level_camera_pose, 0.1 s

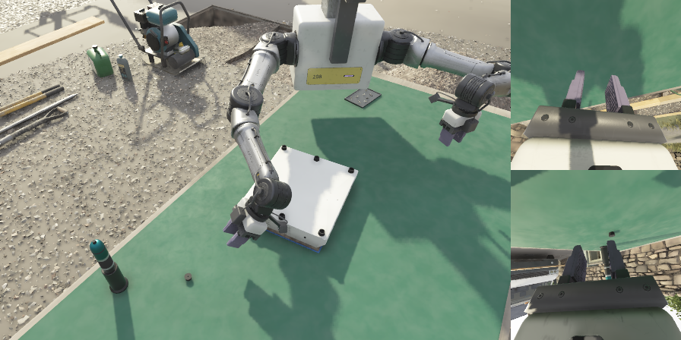R -65 792 548, -60 78 -18, 27 -2 -96, 36. L 611 709 857, 0 100 -1, 93 0 38, 36. Base. Camera 878, 0 70 71, 100 1 0
R484698387440578482527498404036 L653677464500600499593500538036 B500500500

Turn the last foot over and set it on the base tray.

R480699384440574471541498409036
